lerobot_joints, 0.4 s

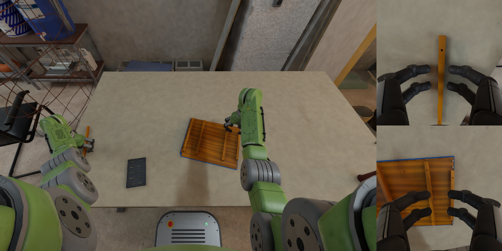R joints 7 1 54 46 137 123 -123, 555 -251 856, 2 0 -100, -28 -96 0, 30, tips 18 -23 131, 18 23 131, -18 22 130, -18 -23 131. L joints 43 42 2 38 150 97 29, 481 577 764, 0 0 -100, -21 98 0, 30, tips 18 23 130, 18 -23 130, -18 -23 130, -18 23 131. Torso joints 737. Base. Head 0 56. Camera 105 2 1571, 56 0 -83, 0 -100 0
{"right_j1.pos": 6.6, "right_j2.pos": 1.4, "right_j3.pos": 53.5, "right_j4.pos": 45.8, "right_j5.pos": 137.5, "right_j6.pos": 122.6, "right_j7.pos": -122.8, "right_grip.pos": 23, "right_thumb_x.pos": 18.4, "right_thumb_y.pos": -22.6, "right_thumb_z.pos": 130.6, "right_index_x.pos": 18.4, "right_index_y.pos": 22.9, "right_index_z.pos": 130.7, "right_middle_x.pos": -18.4, "right_middle_y.pos": 22.5, "right_middle_z.pos": 130.3, "right_ring_x.pos": -18.4, "right_ring_y.pos": -22.8, "right_ring_z.pos": 130.7, "left_j1.pos": 43.5, "left_j2.pos": 41.6, "left_j3.pos": 1.6, "left_j4.pos": 38.2, "left_j5.pos": 150.3, "left_j6.pos": 97.3, "left_j7.pos": 29.1, "left_grip.pos": 24, "left_thumb_x.pos": 18.4, "left_thumb_y.pos": 22.8, "left_thumb_z.pos": 130.4, "left_index_x.pos": 18.4, "left_index_y.pos": -23.1, "left_index_z.pos": 130.2, "left_middle_x.pos": -18.4, "left_middle_y.pos": -22.8, "left_middle_z.pos": 130.5, "left_ring_x.pos": -18.4, "left_ring_y.pos": 22.8, "left_ring_z.pos": 130.6, "t1.pos": 736.8, "forward.pos": 0.0, "left.pos": 0.0, "turn_left.pos": 0.0, "pan.pos": 0.0, "tilt.pos": 56.0}

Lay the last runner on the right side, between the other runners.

{"right_j1.pos": 6.6, "right_j2.pos": 1.4, "right_j3.pos": 53.5, "right_j4.pos": 45.7, "right_j5.pos": 137.5, "right_j6.pos": 122.6, "right_j7.pos": -122.8, "right_grip.pos": 24, "right_thumb_x.pos": 18.4, "right_thumb_y.pos": -22.3, "right_thumb_z.pos": 130.6, "right_index_x.pos": 18.4, "right_index_y.pos": 23.0, "right_index_z.pos": 130.6, "right_middle_x.pos": -18.4, "right_middle_y.pos": 22.6, "right_middle_z.pos": 130.2, "right_ring_x.pos": -18.4, "right_ring_y.pos": -22.9, "right_ring_z.pos": 130.6, "left_j1.pos": 43.6, "left_j2.pos": 43.2, "left_j3.pos": -0.1, "left_j4.pos": 36.2, "left_j5.pos": 151.4, "left_j6.pos": 94.7, "left_j7.pos": 30.2, "left_grip.pos": 24, "left_thumb_x.pos": 18.4, "left_thumb_y.pos": 22.8, "left_thumb_z.pos": 129.9, "left_index_x.pos": 18.4, "left_index_y.pos": -23.0, "left_index_z.pos": 130.3, "left_middle_x.pos": -18.4, "left_middle_y.pos": -23.5, "left_middle_z.pos": 130.0, "left_ring_x.pos": -18.4, "left_ring_y.pos": 22.9, "left_ring_z.pos": 129.9, "t1.pos": 736.8, "forward.pos": 0.1, "left.pos": 0.0, "turn_left.pos": 0.0, "pan.pos": 0.0, "tilt.pos": 56.0}
